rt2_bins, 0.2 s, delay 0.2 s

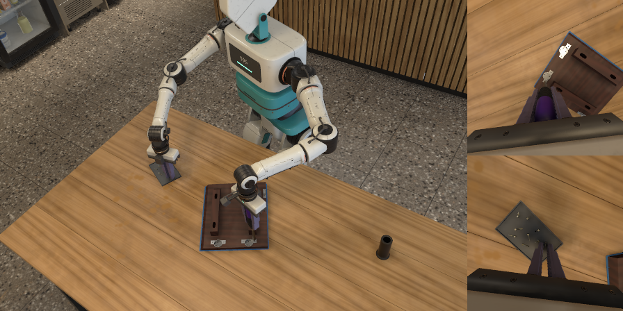R 574 -36 15, 0 0 -100, -52 85 0, 11. L 500 466 148, -1 0 -100, 5 -100 0, 31. Base. Camera 974 1223 1479, -34 -59 -74, -80 59 -10

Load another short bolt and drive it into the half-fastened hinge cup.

0 128 128 128 128 128 128 237 128 128 127 128 128 128 208 128 128 128
